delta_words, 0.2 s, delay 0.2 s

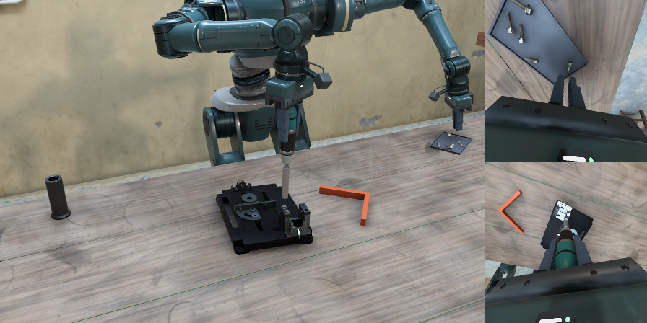R 95 390 897, 0 100 0, -61 0 -79, 30. L 730 613 1464, 21 98 0, 2 0 100, 10. Base. Camera 655, 0 45 89, 100 0 0

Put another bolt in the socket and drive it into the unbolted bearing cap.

R right 1 up 2 away 1 close 30 L left 1 down 1 B500500500
